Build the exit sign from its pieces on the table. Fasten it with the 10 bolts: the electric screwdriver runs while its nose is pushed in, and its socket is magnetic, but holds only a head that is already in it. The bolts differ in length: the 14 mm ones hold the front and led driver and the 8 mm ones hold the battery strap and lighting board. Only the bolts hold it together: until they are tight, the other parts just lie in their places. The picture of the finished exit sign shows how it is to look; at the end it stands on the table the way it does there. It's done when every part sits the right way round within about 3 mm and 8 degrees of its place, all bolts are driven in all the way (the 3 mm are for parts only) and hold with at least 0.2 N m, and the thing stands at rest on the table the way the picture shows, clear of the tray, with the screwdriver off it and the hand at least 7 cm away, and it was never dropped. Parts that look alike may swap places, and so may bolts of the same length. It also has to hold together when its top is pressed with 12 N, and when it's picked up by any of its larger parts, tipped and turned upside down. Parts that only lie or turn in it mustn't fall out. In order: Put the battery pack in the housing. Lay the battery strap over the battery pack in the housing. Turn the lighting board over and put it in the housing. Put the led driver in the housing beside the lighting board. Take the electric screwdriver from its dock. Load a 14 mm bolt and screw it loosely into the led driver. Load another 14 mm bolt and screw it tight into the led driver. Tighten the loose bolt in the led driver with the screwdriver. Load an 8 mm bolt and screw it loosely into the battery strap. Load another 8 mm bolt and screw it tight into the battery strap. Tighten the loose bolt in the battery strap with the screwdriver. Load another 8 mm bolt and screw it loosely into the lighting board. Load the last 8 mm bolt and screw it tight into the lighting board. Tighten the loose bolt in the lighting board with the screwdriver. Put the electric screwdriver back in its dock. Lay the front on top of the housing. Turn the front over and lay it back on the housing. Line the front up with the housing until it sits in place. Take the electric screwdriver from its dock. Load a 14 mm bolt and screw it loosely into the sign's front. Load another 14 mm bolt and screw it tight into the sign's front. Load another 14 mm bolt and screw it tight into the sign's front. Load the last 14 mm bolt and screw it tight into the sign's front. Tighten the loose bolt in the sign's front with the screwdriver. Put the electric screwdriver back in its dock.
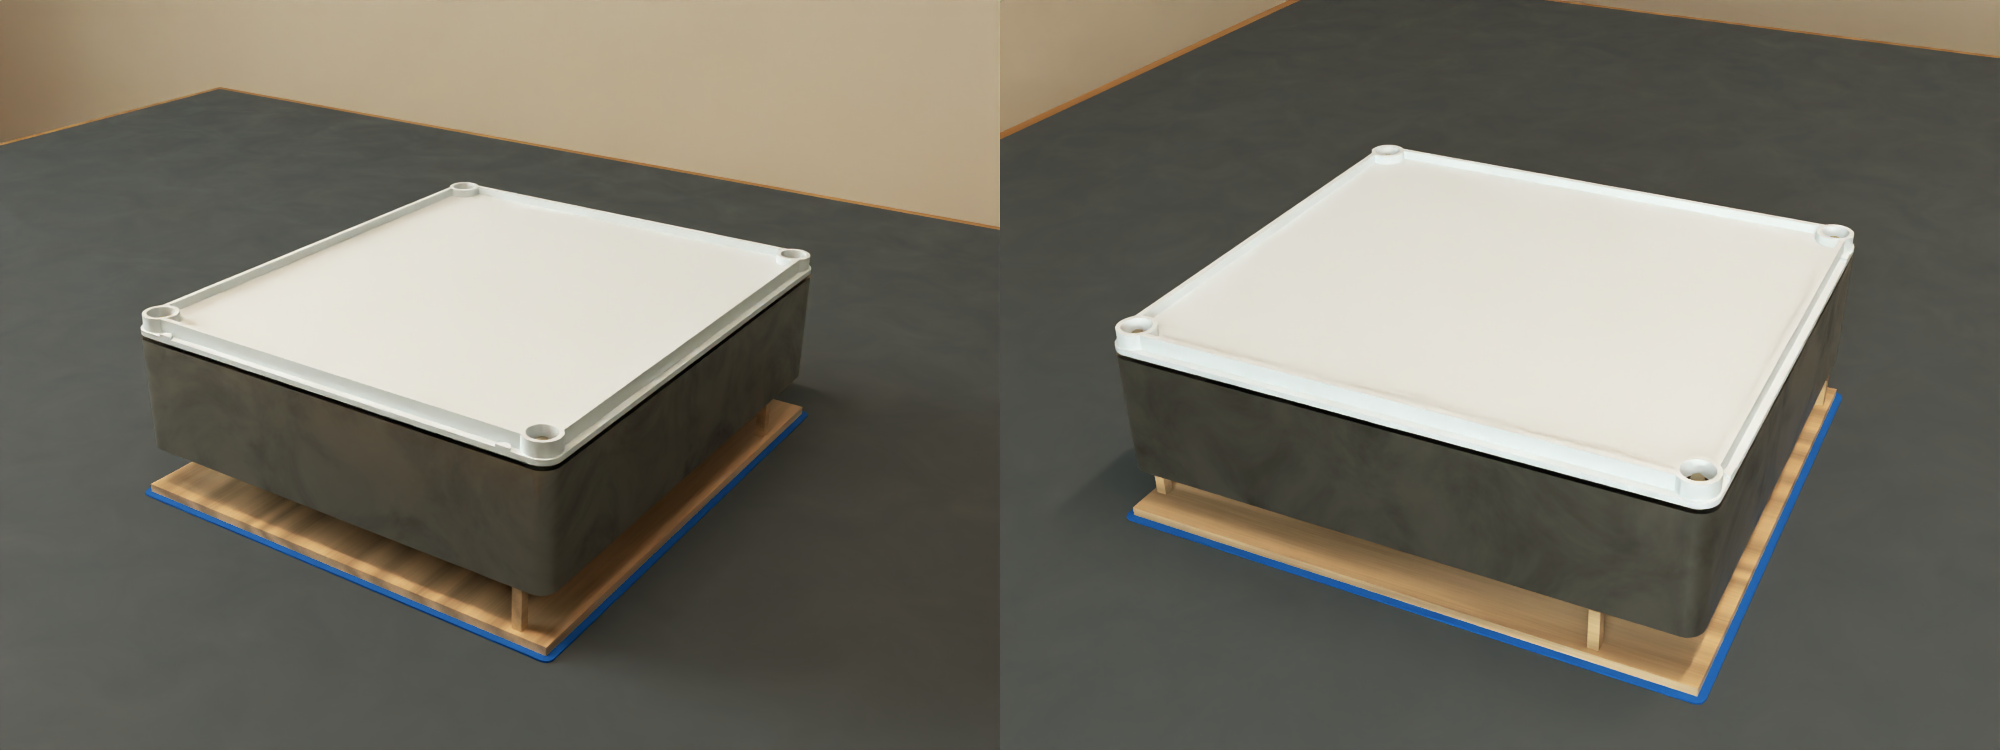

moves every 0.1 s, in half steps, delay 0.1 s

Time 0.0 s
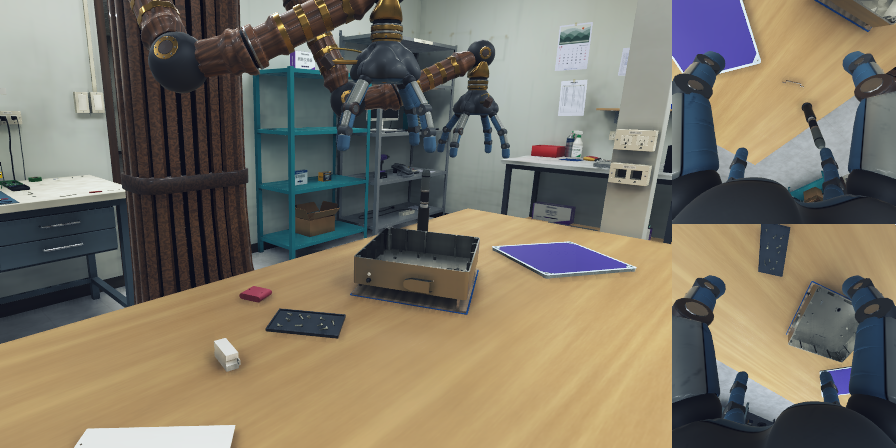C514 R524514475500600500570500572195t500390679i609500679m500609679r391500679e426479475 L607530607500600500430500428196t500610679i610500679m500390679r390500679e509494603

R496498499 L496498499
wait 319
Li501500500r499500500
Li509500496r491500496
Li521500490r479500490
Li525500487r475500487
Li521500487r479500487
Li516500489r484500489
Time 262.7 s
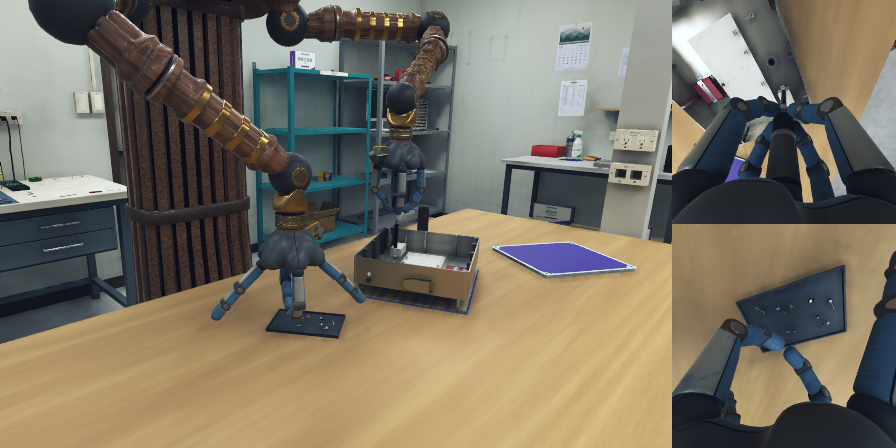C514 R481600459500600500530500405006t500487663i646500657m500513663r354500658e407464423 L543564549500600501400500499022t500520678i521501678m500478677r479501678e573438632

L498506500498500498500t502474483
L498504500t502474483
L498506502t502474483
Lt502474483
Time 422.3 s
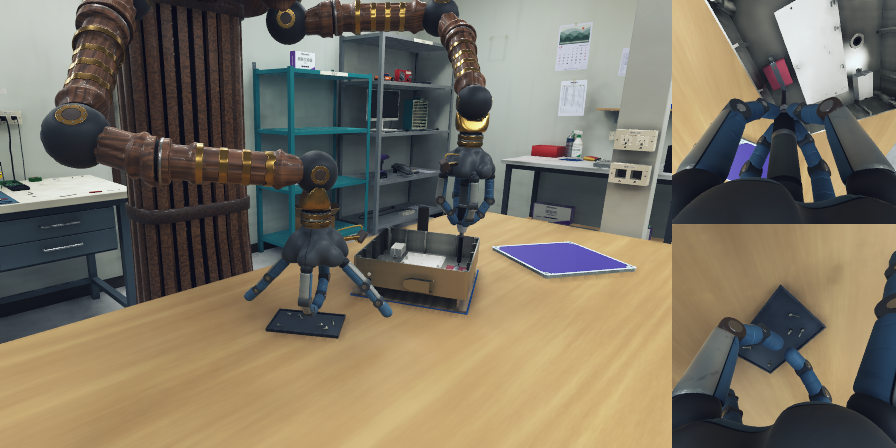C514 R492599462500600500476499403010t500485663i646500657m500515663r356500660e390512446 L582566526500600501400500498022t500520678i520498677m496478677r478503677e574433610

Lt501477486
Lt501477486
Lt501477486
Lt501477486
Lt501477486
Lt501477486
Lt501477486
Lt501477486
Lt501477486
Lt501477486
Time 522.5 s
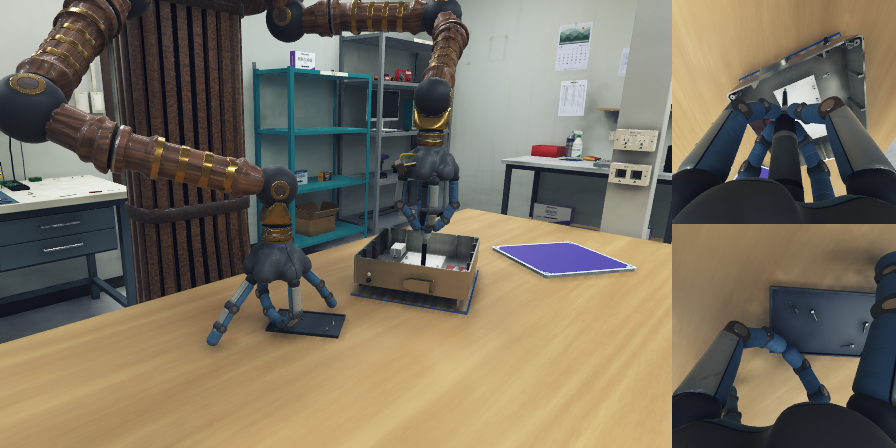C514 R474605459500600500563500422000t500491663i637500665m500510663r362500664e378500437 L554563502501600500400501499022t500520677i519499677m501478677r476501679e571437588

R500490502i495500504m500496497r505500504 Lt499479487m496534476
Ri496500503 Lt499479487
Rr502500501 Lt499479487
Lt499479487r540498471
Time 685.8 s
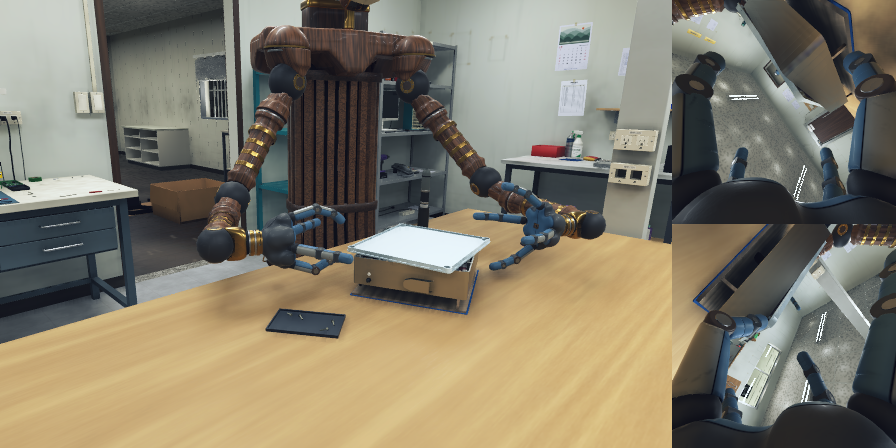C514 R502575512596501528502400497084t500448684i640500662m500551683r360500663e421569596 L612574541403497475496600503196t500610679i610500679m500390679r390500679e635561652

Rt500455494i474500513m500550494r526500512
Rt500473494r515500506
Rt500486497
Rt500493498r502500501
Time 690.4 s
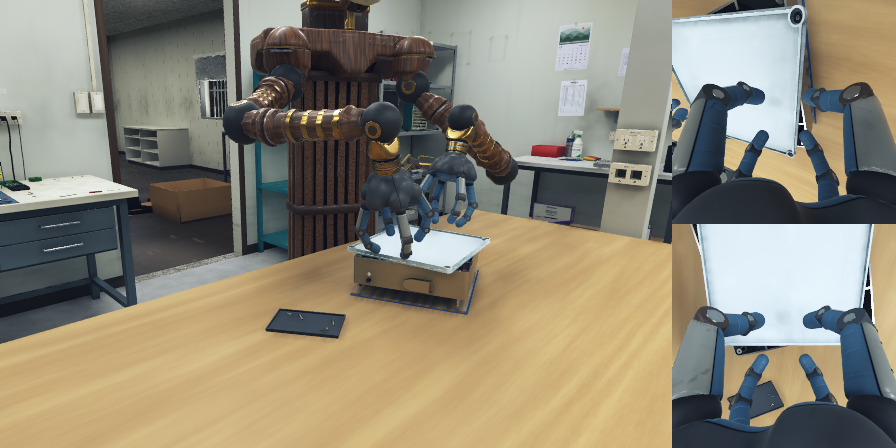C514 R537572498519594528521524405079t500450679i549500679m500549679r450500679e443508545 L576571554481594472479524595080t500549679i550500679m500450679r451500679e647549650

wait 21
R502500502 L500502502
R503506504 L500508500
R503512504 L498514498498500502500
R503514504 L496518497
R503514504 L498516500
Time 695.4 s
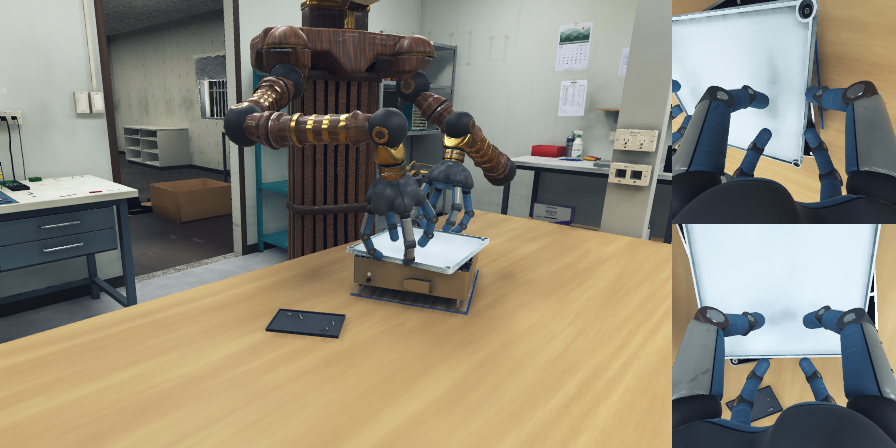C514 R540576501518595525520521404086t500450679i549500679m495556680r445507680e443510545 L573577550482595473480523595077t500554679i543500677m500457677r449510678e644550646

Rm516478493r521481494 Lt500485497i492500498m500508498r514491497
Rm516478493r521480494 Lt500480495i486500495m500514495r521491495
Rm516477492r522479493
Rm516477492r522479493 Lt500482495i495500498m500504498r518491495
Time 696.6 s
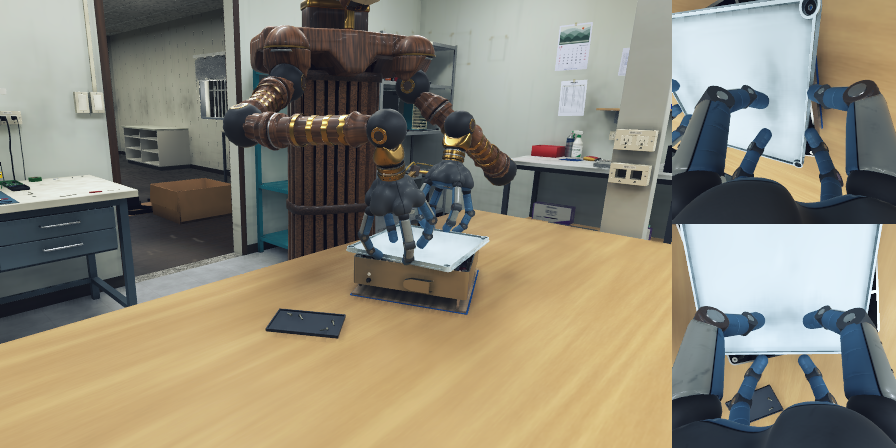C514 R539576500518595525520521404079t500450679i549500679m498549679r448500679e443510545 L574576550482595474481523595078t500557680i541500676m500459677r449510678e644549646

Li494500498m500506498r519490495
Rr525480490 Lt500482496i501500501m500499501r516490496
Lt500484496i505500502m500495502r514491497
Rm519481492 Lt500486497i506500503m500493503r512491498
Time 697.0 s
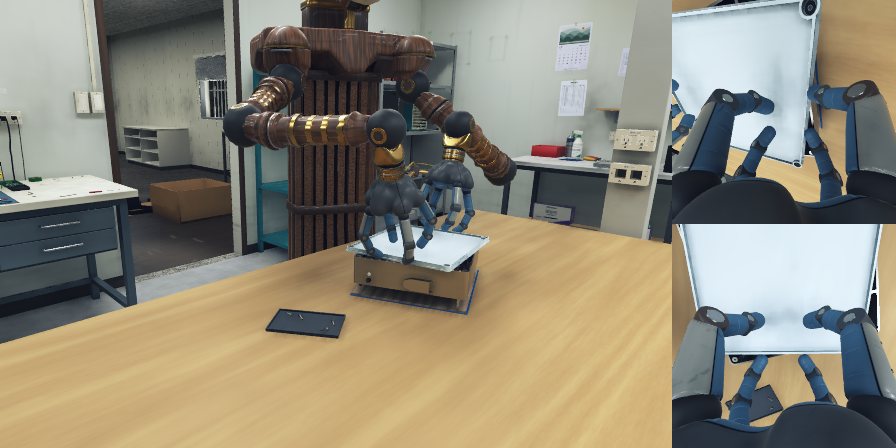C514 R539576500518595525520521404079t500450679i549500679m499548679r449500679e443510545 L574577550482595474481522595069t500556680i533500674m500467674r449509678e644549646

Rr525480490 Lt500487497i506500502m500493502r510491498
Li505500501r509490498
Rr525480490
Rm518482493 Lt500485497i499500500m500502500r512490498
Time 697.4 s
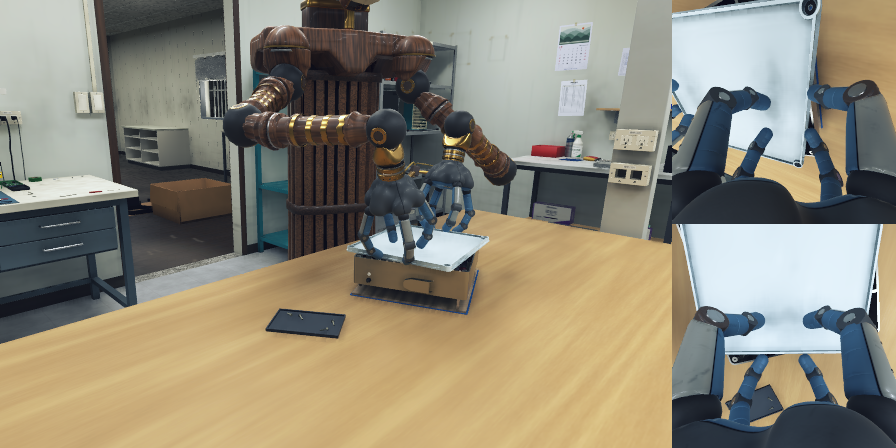C514 R539576500518595525520521404079t500450679i549500679m500548678r450500679e443510545 L574576550482595474481522596077t500557679i540500676m500460676r448510678e644549646

Lt500482496i494500498m500506498r516490496
Lt500481495i492500497m500508497r518490495
Rr525480489 Li495500498m500505498r517490496
Rm518483493 Lt500483496i499500500m500501500r516490497
Lt500484496i502500501m500498501r515490497
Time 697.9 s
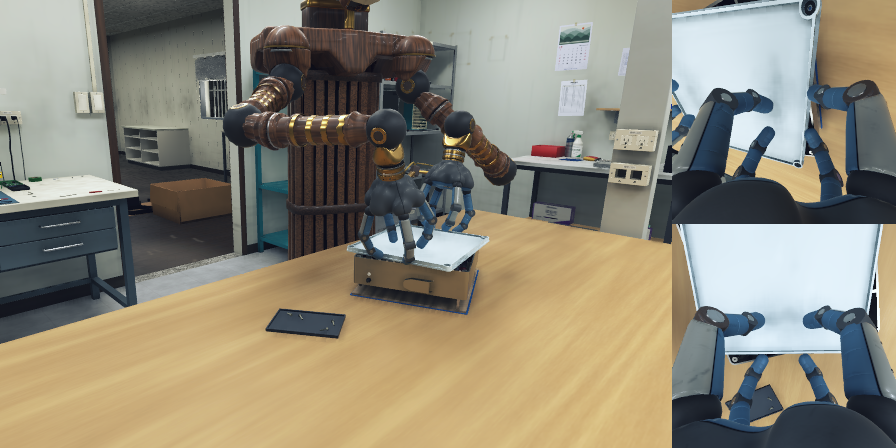C514 R539576500518595525520521404079t500450679i549500679m500549678r450500679e443510545 L574577550482595474481522595071t500556679i534500674m500466674r449510678e644549646

Li503500501m500497501r513490497
L487498490t500485497i504500501m500496501r513490498
Rm518484494 Li503500501r512490498
Lr513490498
Rm517484494 L487498488t500484496i499500500m500501500r514490497
R520498529 Lr515490497
R521494527m516485494r524480490 L487494488t500483496i498500499m500502499
R521490525 L487488490t500481496i497500499m500503499r517489496
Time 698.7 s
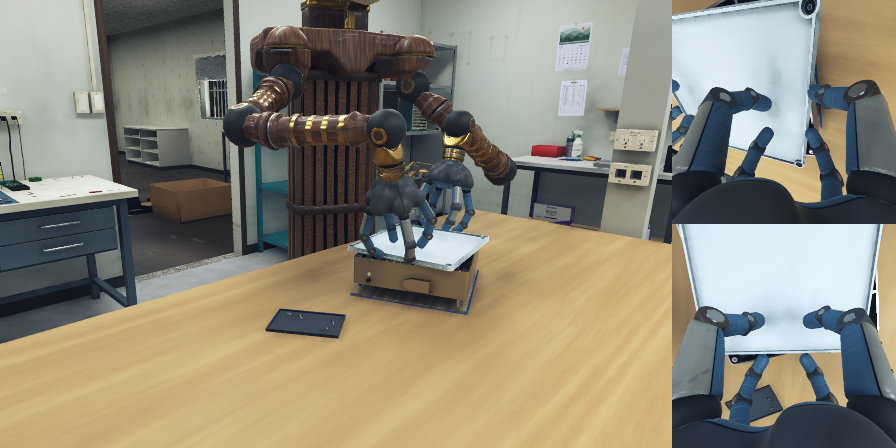C514 R540576500518595525520521404079t500450679i549500679m502548678r451500678e443510545 L574576550482595474481522596075t500558680i537500675m500463675r448511678e644549646

R523488523507494495500m515485494 L483484492491492505500i497500499m500503499r518488496
R526484520507490495500m514486494r523480491 L481482493491486505500e492506499
R530486518509484495500m513486495 L476484497491482505500m500501500r517488496
R534490517509480495500 L474486499491478505500t500482496i501500501m500499501r516488497
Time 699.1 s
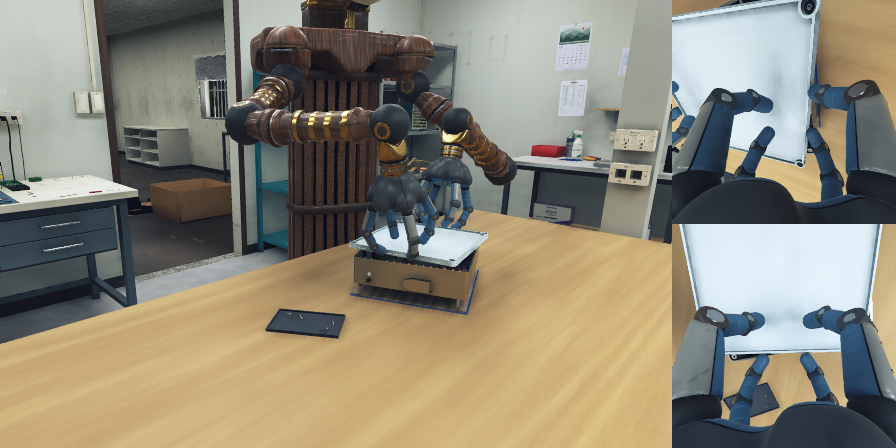C514 R541573499517595525524521405078t500450679i549500679m503548678r452500678e445508545 L573574551483595473477523595072t500558680i534500674m500466674r448512678e644549645

R534496517507480495500m512487496r522480492 L474490497493476505500t500483496i503500501m500497501r515488497
R532500518506482497500m511487496r521480492 L475494493491478505500t500484496m500497501r514488497
R528504520506486497500 L477498491491482505500t500484497i503500501m500497501r513488498
R523504521506490497500m511487496 L483498490491486505500r513488497
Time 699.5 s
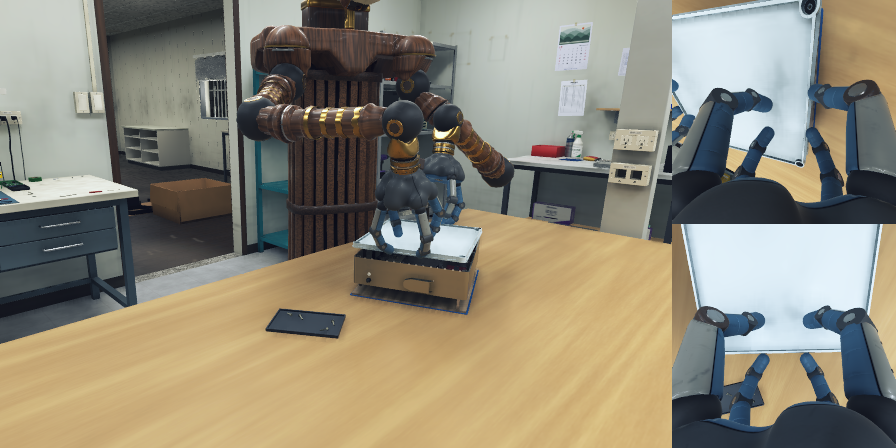C514 R544572498513595528537522410079t500450679i549500679m502549679r452500679e453505543 L569572553487595471464523591074t500558680i536500675m500464675r448512678e641551644

Rm510487496r521480492 Lt500482496i499500500m500501500r515488497
Rm510488496 Lt500482496
Rr521480492 L494496485t500483496i499500500m500501500
Rm510488496 Li501500500m500499500r514487497
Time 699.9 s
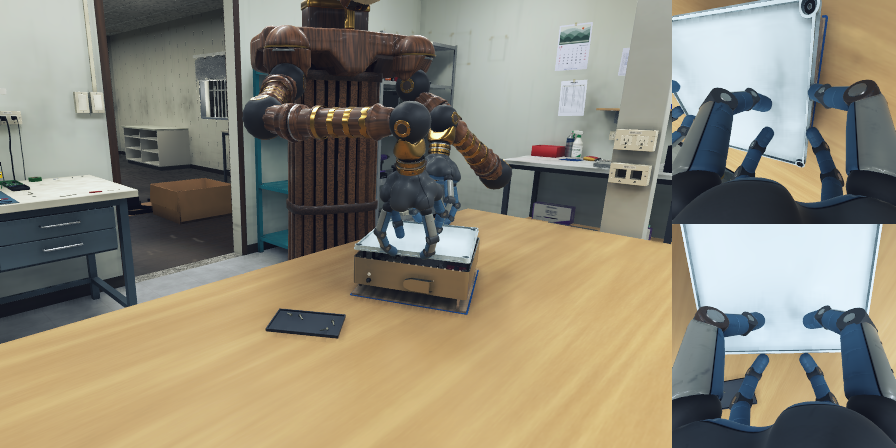C514 R546573497511595528541522412079t500450679i549500679m501548679r451500679e456505543 L567573554488595470460523589075t500558680i536500675m500464676r448513678e639552643

Rr521480492
Rm510489496r521480491 Lr513487497
Rm510489496
Rr521480491 Lr514487497
Rm510489496 Li499500500m500501500
Rm510490496 Lt500482496r515488497
hold
Rm510490496 Lt500483496
Lm500499500r514488497
Li501500500
Rm510490497
hold
Rm510491497r522480490
Li499500500m500501500
Lt500482496r515488497
Lm500501499
hold
Lt500483496r514488497
Li501500500m500499500
Rm510492497
Li500500499r515488496
Rr523480491 Lt500482496i499500499m500501500r516488496
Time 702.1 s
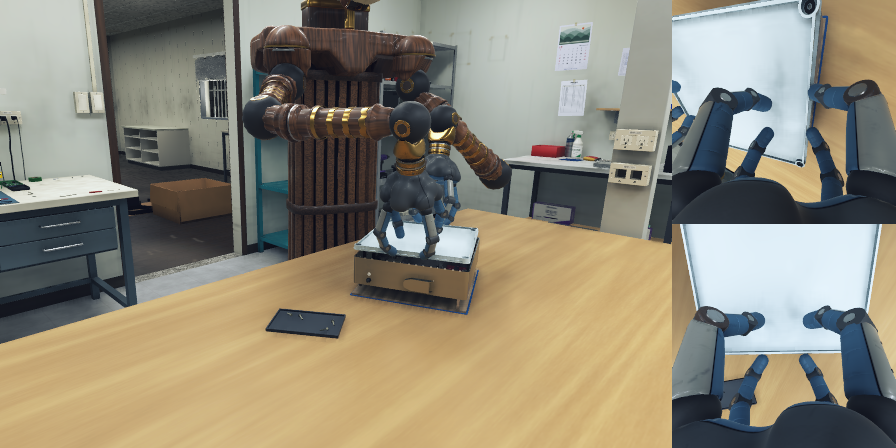C514 R546573497511595528542521412080t500450679i549500679m500549678r450500679e456505543 L567573554488595470460523589074t500558680i536500675m500464675r448512678e639552644

Rm509492498 Lt500481496i498500499m500502500
Li498500500r517488496
hold
Lt500482496i500500501r516488496
Rm510492498 Lt500483496i502500501m500498501r514488497
Lt500484497i503500501m500497501r513488498
Rr524480491 Lt500485497i504500501m500496501r512488498
Lt500486497r511488498
hold
Lt500485497r512488498
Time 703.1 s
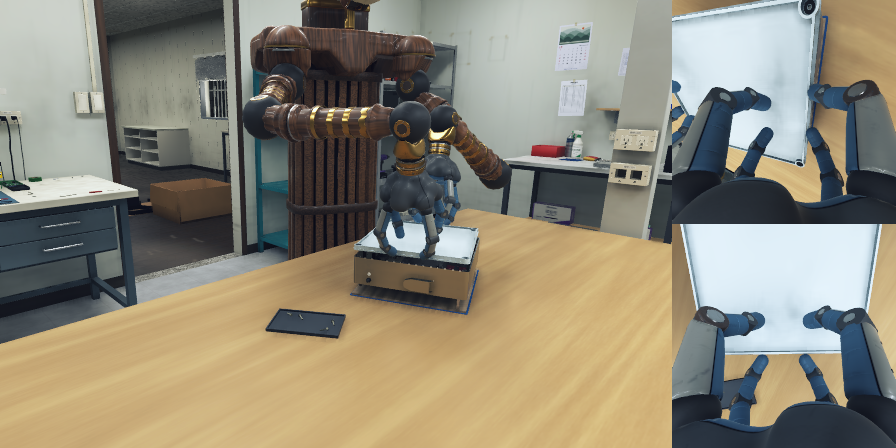C514 R546573497511595528542521412080t500450679i549500679m500549679r449500679e456505543 L567573554488595470460523589077t500558680i539500676m500461676r448512678e639552644

Lt500483496i498500499m500502499r514488497
Rm510492498r525479490 Li497500499r515488497
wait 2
Rm510493497
Rr526479490 Li501500500r514488497
Lt500484496
R513502524m508494498 L496496485m500499500
R513504522m506495499r528480489 L496498485r513489497
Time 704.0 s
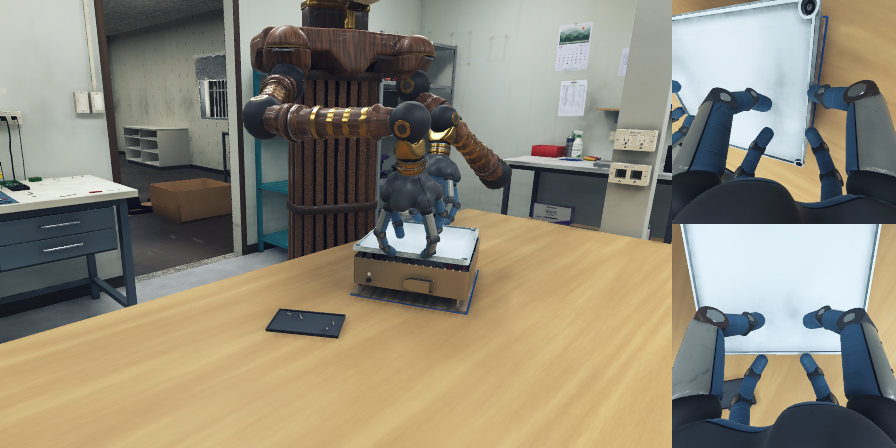C514 R546573497511595528542521412079t500450679i549500679m502549678r448500680e456505543 L567573554488595470460523589075t500557680i537500675m500463675r448511678e639552644

R513508522509504495500 L498500484494496501500m500500501r514489497
R514510520m505495499r529480488 L498502482494498501500t500483496i499500500m500501500r515489496
R512510520508506497500 L498504482
R513508522r530480488 L498504484e499502504
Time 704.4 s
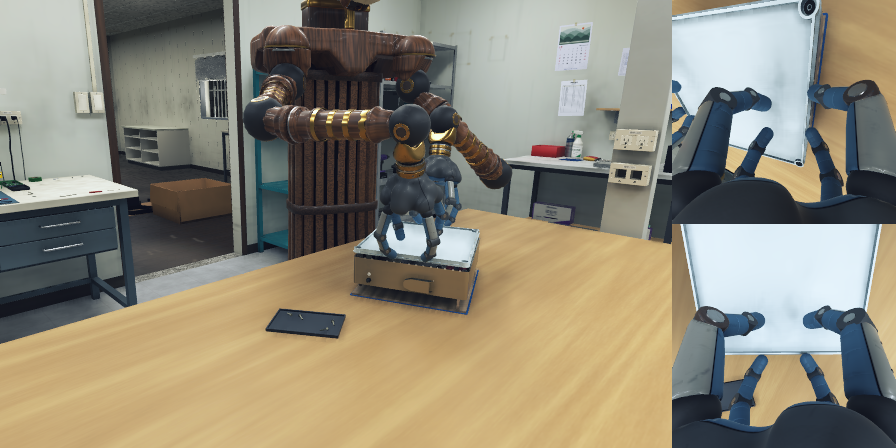C514 R546574497512595529542522412080t500450679i549500679m502549679r447500680e456506543 L568574553488595471461522589075t500557680i537500675m500463676r448511678e639552643

R513504524508504497500m505495499r531480487 L498502486t500484497r514489497
R513502524m504495499 L498498486492496503500i501500500
Lt500485497m500499500r513489497
Rm504495499r532479486 Li502500500
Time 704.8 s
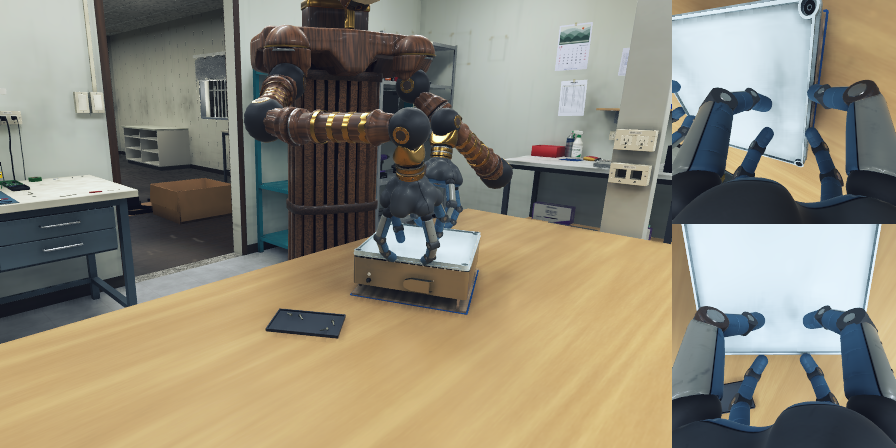C514 R546575497512595529541522412080t500450679i549500679m502549679r447500680e456506543 L569575552487595471462522590074t500557680i537500675m500463675r448511678e640552644

R513500524 L494496487m500498501
Rm503495499r533480485 Lm500499500
Lt500484497i499500500m500501500r514489497
Rr534480485 Lt500483496r515489496
Li498500499m500502499
Rm502495499r535480484
Lt500484496i499500500
Rr536480483
hold
Rm502495499
Rr537480482
Rm501496499
Rr538480482 Lr514489496
Lm500499501r514489497
Rr538480481
Rm500496499
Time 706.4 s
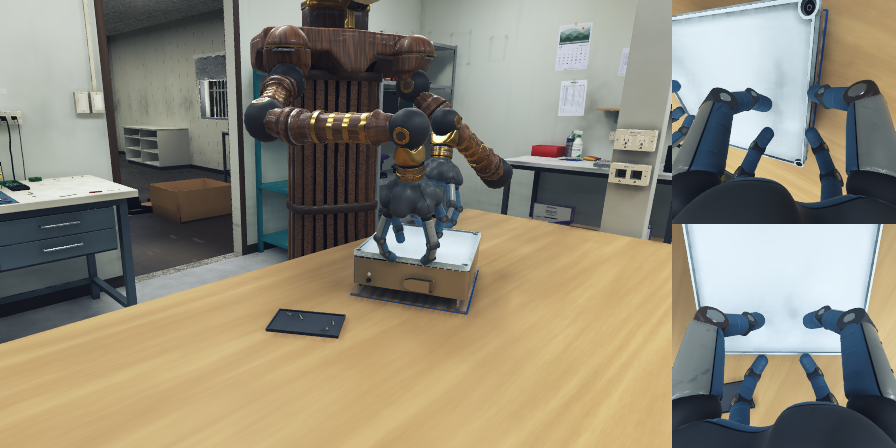C514 R546575497512595529542522412080t500450679i549500679m501549679r448500679e457506543 L569575552488595471462522590075t500557680i536500675m500463675r448511679e640552644

Rr539480481 Li501500500
Rm500496500 Lt500485497
Rr539480481 Lr513489497
Rm500497500
hold
Rr540480480
hold
hold
Rm500498499r541480480
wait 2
Rm500499500r541479479
Rr542479479
R515498526 L494498487
L491500489
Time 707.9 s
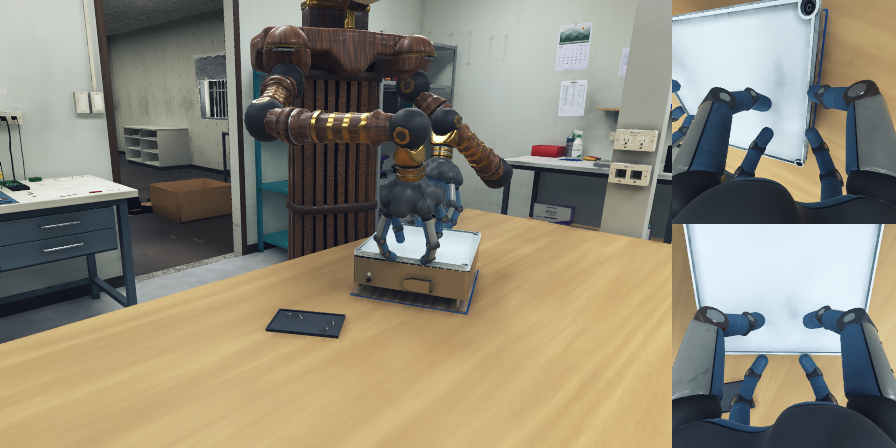C514 R546575497512595529542522412079t500450679i549500679m500549679r448500679e457506543 L569575552488595471462522590075t500557680i537500675m500463676r448511679e640552644

R515500526506504497500m500499500 L491500491490494503500
R517504526 L493502489
R517506526m499500500 L491504489
R515508524 L492506487492494503500
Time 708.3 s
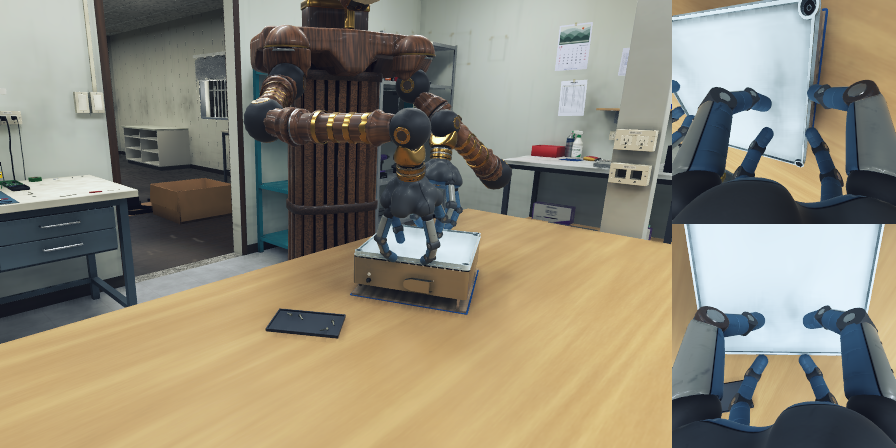C514 R546576497512595529543521412079t500450679i549500679m500549678r448500679e456507543 L569576553488595470462523589075t500557680i537500675m500463676r448511678e640552645

L492508487
R512508520m502500501r526486487 Li501500500m500499500
Rm505495501r478511512 L496506487t500491498i503500501m500497501r508492499
Rm510494501r466517518 Lt500493499i505500502m500495502r505492500
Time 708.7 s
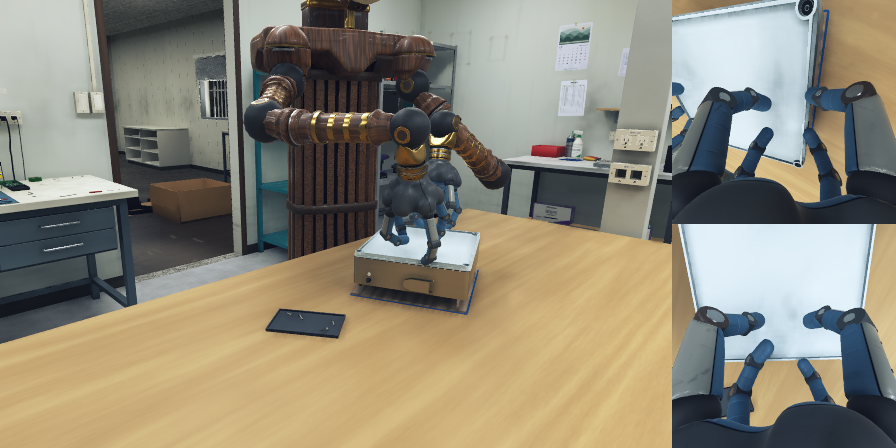C514 R548575499514595528541521411084t500450679i549500679m492554678r486480661e456508544 L568576553488595470461524589070t500552679i538500675m500462676r450508678e639553645

Rm511493501r469515514 Lt500494499i506500502m500494502r503492500
Rm512493501r483509505 Lt500495499i505500502m500495501
R502512512m509493501r492504502 L496506487i504500501m500496501r502492500
Rt500498500i502500500m510494501r489505502 L496508487r502496501
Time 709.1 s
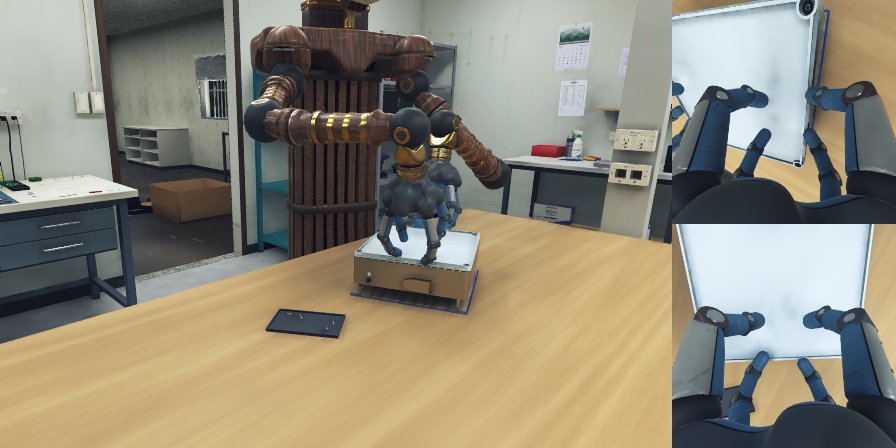C514 R548575499514595528540521411084t500450679i549500679m493553679r457496677e456508544 L568576553488595470460523589077t500553679i544500678m500456677r450508677e639553645

R501514508m511494501r488505502 L495508489t500496500i504500501m500496501r500496501
R499516506m512493500r487506502 L497508494t500498500i506500501m500494501r499495501
R496516501m513493500r485507503 L498508498t500498500i506500501m500494501r498495501
R494516499m513493500r483508503 L500508502r497495501
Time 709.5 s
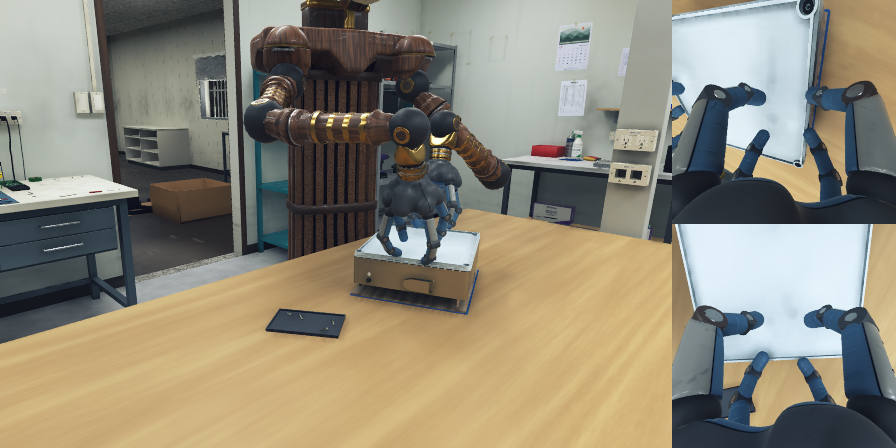C514 R548575499514595529539521410085t500448679i551500679m494553678r457495676e456508544 L568576553488594469460524589082t500553679i549500679m500451679r451508677e639553645

R494514497m514494500r480509504 L501508504r497494502
R492514497m515495500r477509504e518496498 L503508506r496493502
R493514495m512496500 L505508509r497492502
R493512493504494501500t500496500i504500500m507500500r476509504 L503508508t500505501i505500500m500494500r492493501
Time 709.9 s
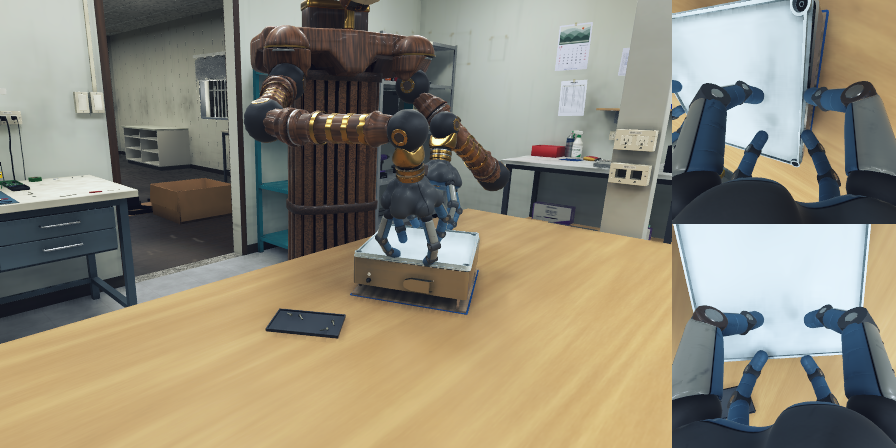C514 R547576497515594530539522410085t500448679i551500679m502553679r457492676e456507543 L569577554488594468459525588083t500551678i551500679m500449679r449502678e639555648

R495510495t500491500i509500500m503506500r470512503 L501504508t500510500i509500500m500490500r488496500
R495510495m502508500r466514503 L501502506r485497501
R493510495i506500500m501509501r464515503 L503500506m500495500r489500501
R493510495m500507501r470511503 L501496506t500501500r498503500
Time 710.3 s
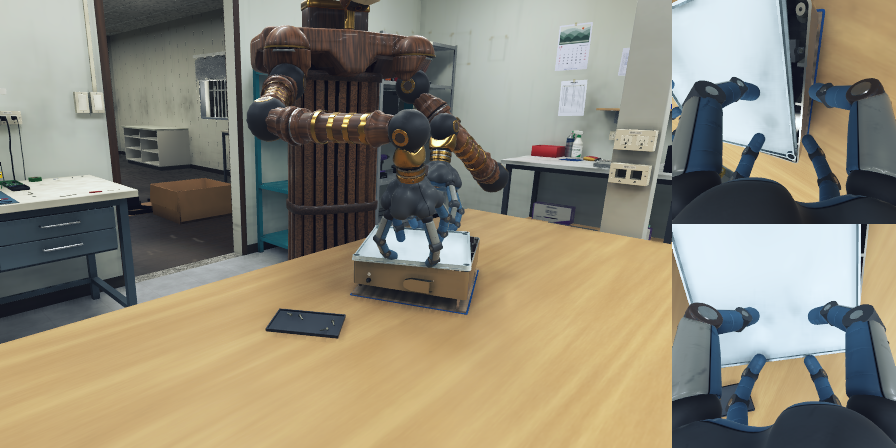C514 R547576496514594531540523411098t500440679i559500679m505558679r448496676e458506543 L570578556488594467459526588101t500561679i559500679m500440679r437496679e640556650

R493508495m499506501r470512503 L501492506i501500500r503503500
R491500495m498504500r470511503 L501484504e507488495
R490482497m496500500r470511503 L500468500
R490470499m496498500r472508502 L498458500e513472476
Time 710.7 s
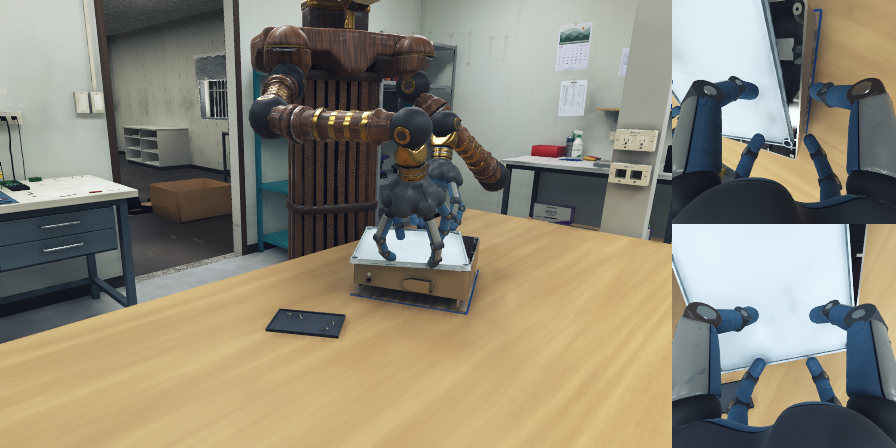C514 R547574495513594531541523412105t500439679i561500679m503564679r436502678e459505543 L570575557488593466459526587102t500561679i560500679m500439679r438499679e641556651

R494466501m498495499r485505500 L498458502e526458473
R496468501r495504500 L499468504e529456480
Rm500499500r514495500 L501484504
R499494504r521492500
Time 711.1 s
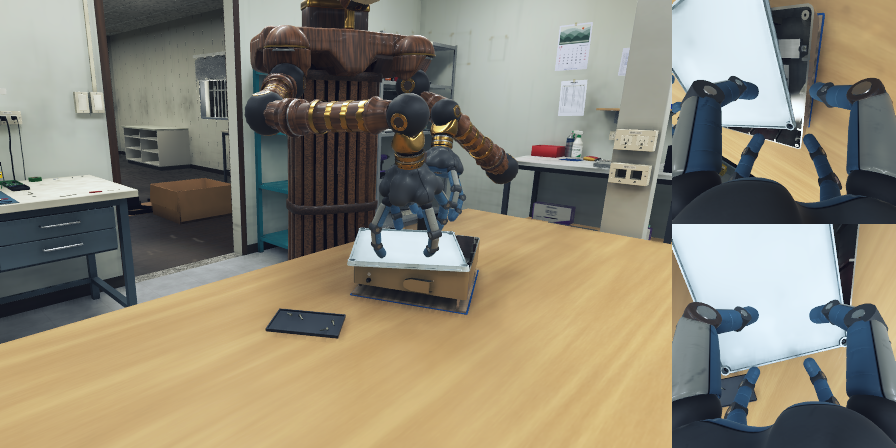C514 R545568494514594531541523412102t500439679i561500679m500561679r416509680e457502542 L570567557488593466459526588102t500561679i560500679m500439679r439499679e645548646

Rr520492499 L500498502
hold
hold
hold
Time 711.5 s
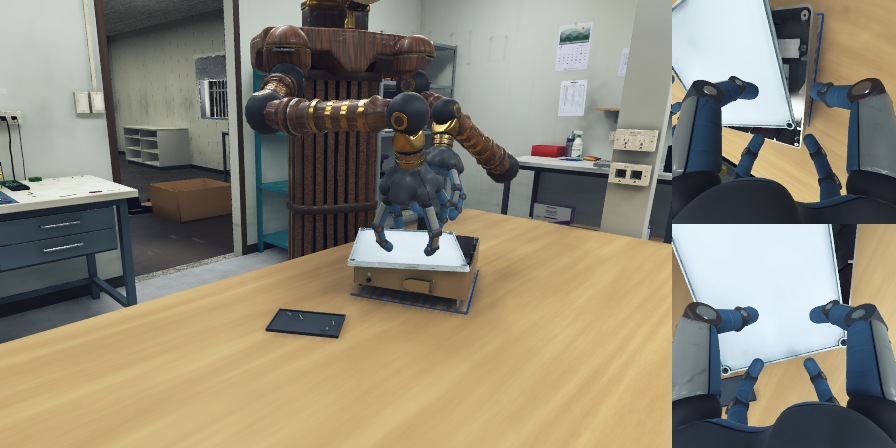C514 R546568494514594532541523412102t500439679i561500679m500561679r438500679e457502542 L570567557488593467459526588102t500561679i560500679m500439679r439499679e646547646

Rr501500500
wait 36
R498498500500498500500t500505500i495500500m500495500r505500500 L496500501500498500500t500495500i495500500m500505500r506501500
R495498495500494500500t500511500i490500500m500489500r511500500 L488500500500496500500t500489500i489500500m500511500r511501500
R492500487500486502500t500506499i492500499m500491499r508500499 L476500499500492500500t500494499i491500498m500509498r509500498
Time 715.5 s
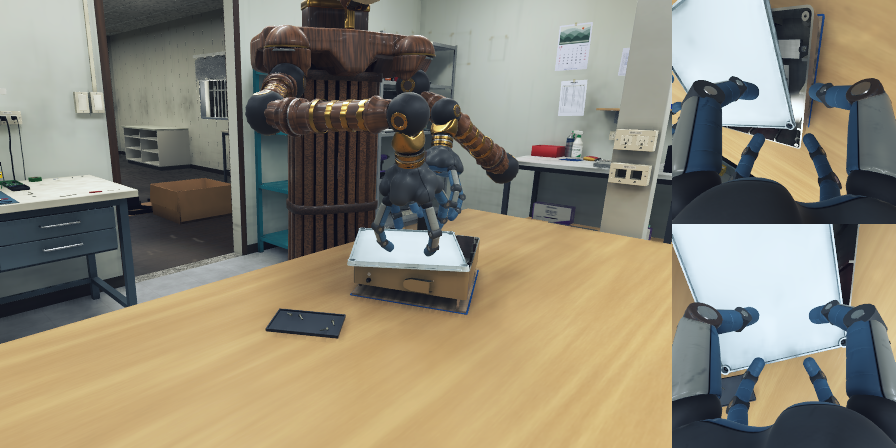C514 R545568494513594532542524413097t500442679i558500679m500559679r441500679e458502542 L570567557488593467458526587097t500558679i558500679m500442679r442500679e646547646

R487504474500478502500t500515496i478500494m500477494r522500494 L462500497500486500500t500485496i477500494m500523494r523500494e482492465
R488508470500476502500t500525491i465500487m500465486r535500487 L450502493502480500500t500476491i465500486m500535486r535500486e488472450
R487512474500476502500t500524492i468500488m500468487r532500488 L443504490502478500500t500477492i469500488m500532488r532500488e479474445
R490514483498482502500t500491504i513500505m500514505r487500505 L444508493500480500500t500509504i514500505m500486505r486500505e472486452
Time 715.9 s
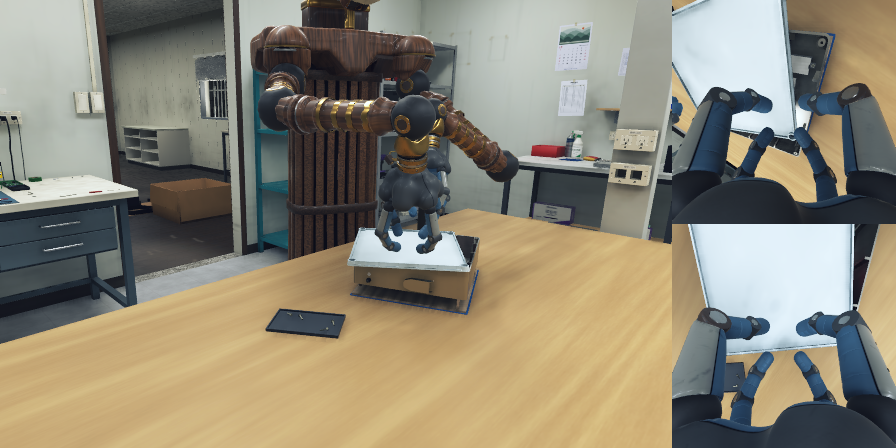C514 R543569488507594534556525421044t500465673i530500671m500529671r470500671e465499542 L561568555492594466448525582045t500536673i528500670m500471670r471500671e643545638

R495512491498490502500 L452510496500484500500i526500511m500474511e483482461
R498508498i525500509 L466512500500490502500e494478471
L482510500500494502500
R499500504498500500500 L492508501
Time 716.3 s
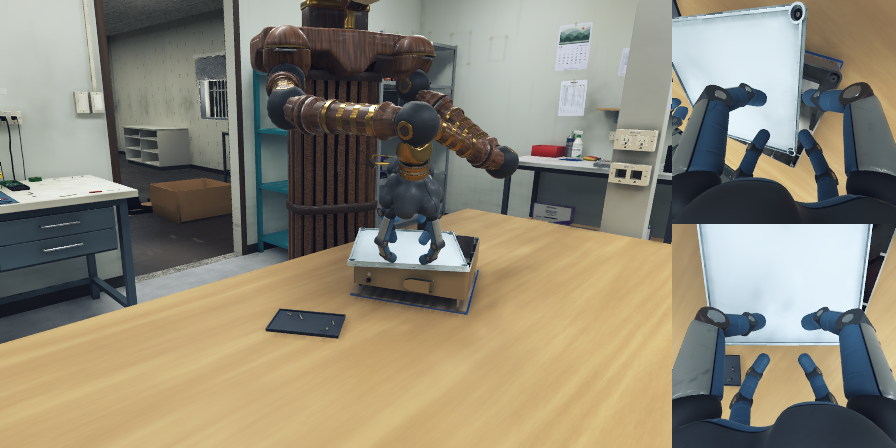C514 R542572486504594534561525425077t500451679i548500678m500548678r452500678e471499542 L552571554495594466439524576077t500549679i548500679m500452679r452500678e638540629

L498504502
Li501500500
hold
hold
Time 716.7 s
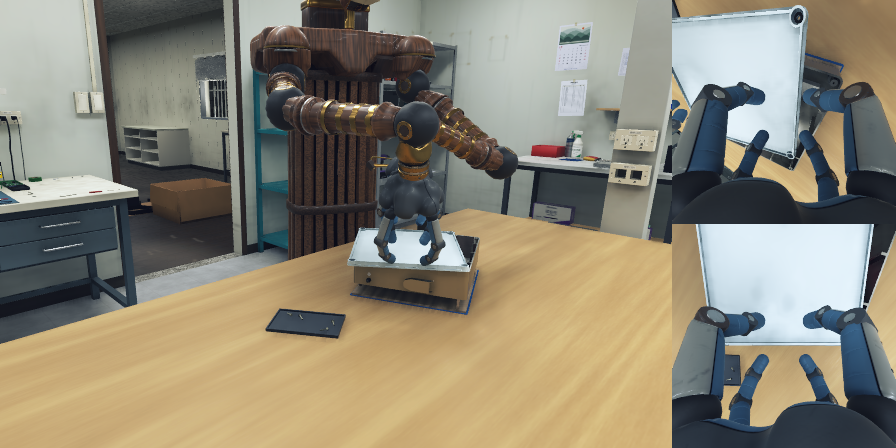C514 R542572486505594534561524424080t500451679i549500678m500550679r451500678e470499542 L551572554495594466439524575079t500550679i549500679m500451679r451500678e638541629

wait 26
R501502504 L498502502
R501508506 L498510500498500500500
R501514506498500498500 L498518498
R501516504 L498520498498500500500
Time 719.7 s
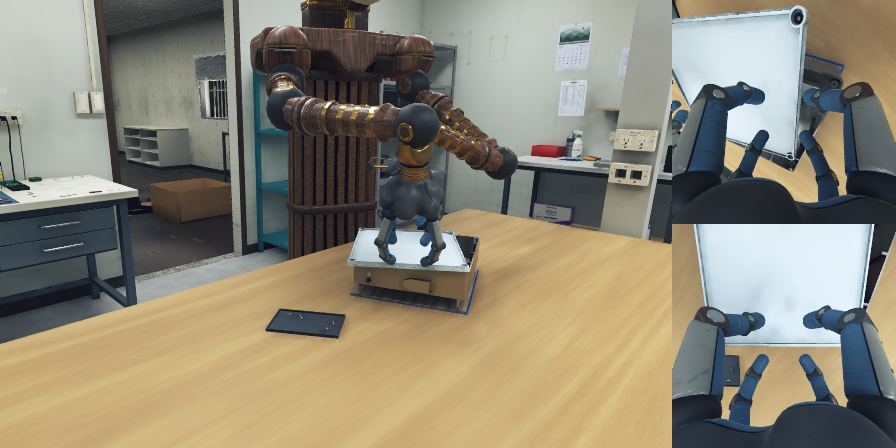C514 R542573486505594534561524424080t500451679i549500678m500550679r451500678e471500542 L551573553495594466439524575079t500550679i550500679m500451679r451500678e638542629

R501512504 L498516500
R501506504 L498510502
R499502504 L500504502
R499500506 L500500500
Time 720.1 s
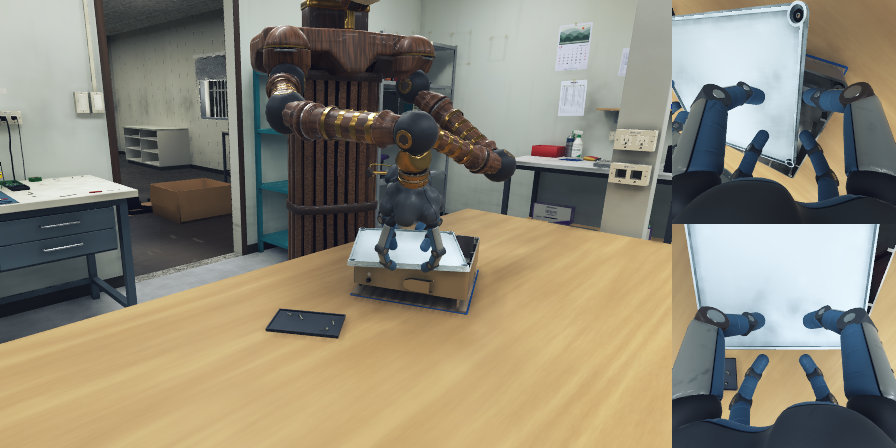C514 R542576486506594533561523424080t500451679i549500678m500550679r451500678e470502543 L551577553495594465439525575079t500550679i550500679m500451679r451500678e637544630

R499500508 L499498496
R500500512 L499498492
R500498514 L499498490
R500498514 L499498490
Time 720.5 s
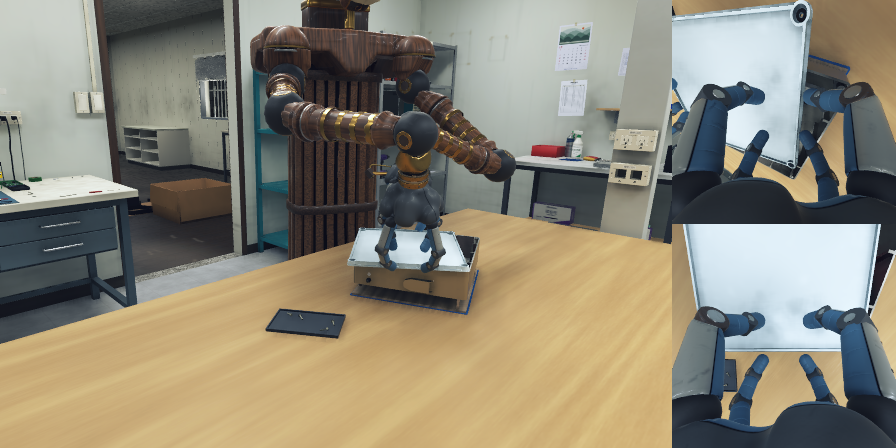C514 R543577488505594533561523424080t500451679i549500678m500550679r451500678e469502543 L551577551495594465439525575079t500550679i550500679m500451679r450500679e637543630

R500498514 L497498490
R502498516m501499500 L498500488498500500500e499490492
R502498518m502497500 L498500486t500497500r502496500
R504500519r504495500 L500500484t500497500i498500500m500502500
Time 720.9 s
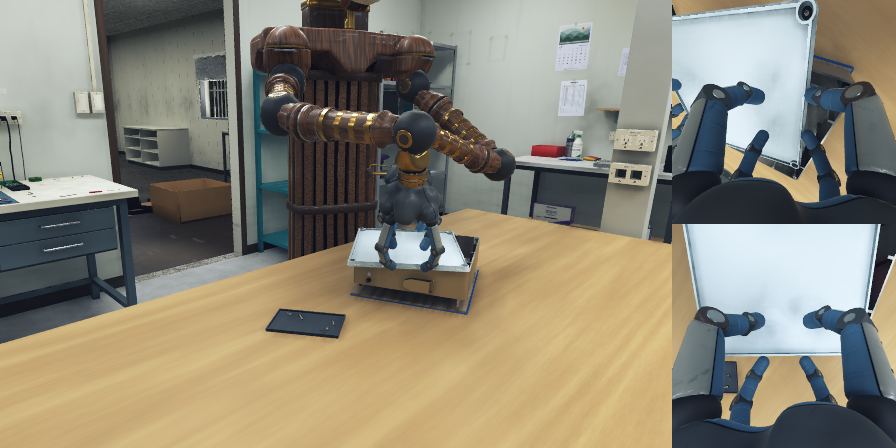C514 R543576489505595532561522424083t500451679i549500678m497553679r447504679e466503543 L550577550496594466439525576082t500553679i550500679m500451679r448504679e636542628

R504502519m506493499r506494500 L500500484t500493498i493500498m500507498r507495499
R503504521m506491499r508493500 L500500484t500489497i489500497m500512497r512494497
Rm507489498r510489499 Lt500487496i489500496m500512496r514493496
Rm508487498r512490498 L500500486t500487497i493500498m500507498r514493497
